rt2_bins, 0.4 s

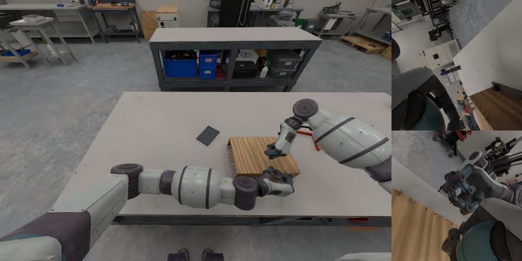R 515 -350 130, 15 38 -91, -91 41 1, 0, tips 47 78 127, 30 52 80, 7 50 80. L 417 -376 138, 82 -51 -27, 53 85 0, 0, tips 24 -50 133, 28 -66 135, 9 -55 85. Base. Head 0 50. Camera 177 0 709, 64 0 -77, 0 -100 0

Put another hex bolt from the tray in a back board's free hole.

0 128 128 128 128 128 128 255 128 128 128 128 128 128 128 128 128 138 111 108 128 121 119 255 128 128 128 128 128 128 128 128 128 128 128 128 128 128
